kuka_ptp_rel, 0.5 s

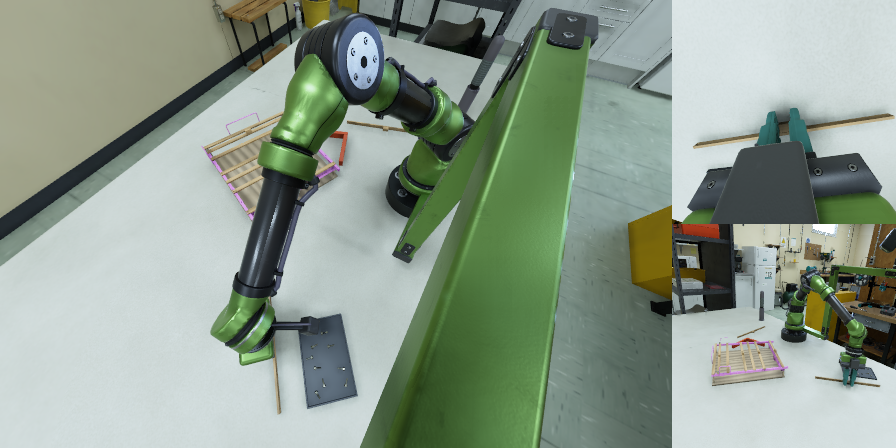R joints -54 50 33 86 -57 55 46, 152 501 16, 13 12 -98, 67 -74 0, 17. Camera 12 444 528, 23 -41 -88, -87 -49 0

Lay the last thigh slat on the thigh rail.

PTP_REL {A1 0.87, A2 -1.89, A3 0.40, A4 0.68, A5 1.05, A6 1.37, A7 -0.28}
GRIP(0.0)
